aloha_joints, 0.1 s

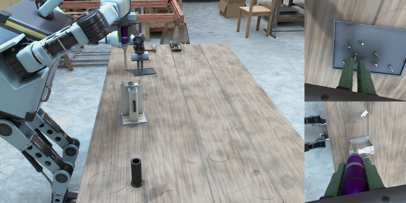R joints 141 10 -86 85 -66 100 -23, 453 6 394, -1 0 -100, 99 17 -1, 32. L joints 66 55 -40 78 -116 90 106, 519 485 31, 0 -1 -100, 99 10 0, 9. Torso joints 420. Base. Camera 533 -1383 831, 3 87 -49, 100 -4 -1
[1.153, 0.968, -0.702, 1.353, -2.021, 1.570, 1.856, 0.08, 2.454, 0.178, -1.508, 1.475, -1.144, 1.743, -0.397, 0.29, 0.420, 0.000, 0.000, 0.000]

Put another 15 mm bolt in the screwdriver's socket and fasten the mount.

[1.147, 0.963, -0.703, 1.343, -2.025, 1.560, 1.864, 0.09, 2.456, 0.180, -1.507, 1.480, -1.146, 1.739, -0.393, 0.00, 0.420, 0.000, 0.000, 0.000]
